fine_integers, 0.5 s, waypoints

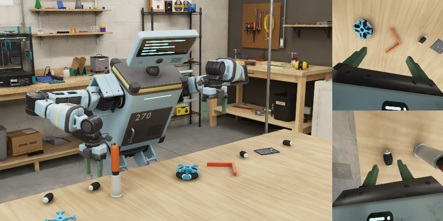R 348 -461 78, 0 0 -100, 93 38 0, 54. L 489 96 280, 0 0 -100, 0 100 0, 110. Base. Camera 1825 -1174 707, -78 58 -22, 60 80 -1
34824,-46072,7783,-17547,-26040,56,5360,48908,9642,27959,-2,-31371,0,11000,0,0,0

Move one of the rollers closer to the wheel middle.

34925,-46195,7304,-18044,-25707,55,4860,48921,9638,27951,-2,-31370,0,11000,1,0,0
